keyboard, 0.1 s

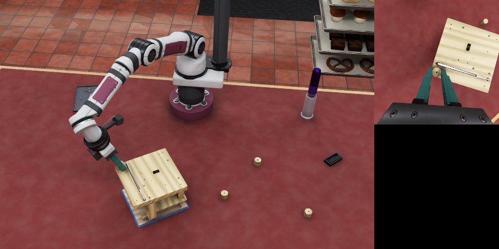R -219 1086 937, 28 94 21, 61 0 -79, 21. Camera 1224, -1 70 71, 100 1 0

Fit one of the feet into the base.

> z15
